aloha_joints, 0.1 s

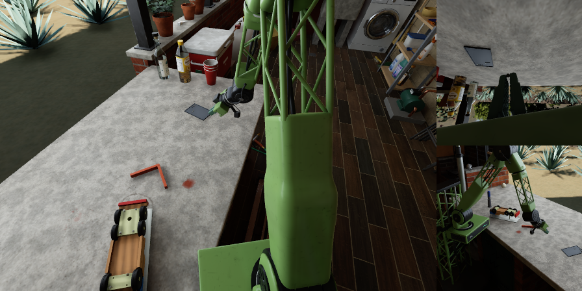R joints 0 34 128 105 32 11, 767 120 143, 40 52 -76, -89 41 -19, 6. Torso joints 580. Base. Head -8 48. Camera 18 184 740, 66 -9 -74, -14 -99 0
[0.008, 0.589, 2.234, 1.827, 0.564, 0.190, 0.06, 0.580, 0.000, 0.000, 0.000, -0.138, 0.838]

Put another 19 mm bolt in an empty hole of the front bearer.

[-0.065, 0.514, 2.326, 2.047, 0.297, 0.104, 0.05, 0.580, 0.000, 0.000, 0.000, -0.136, 0.838]
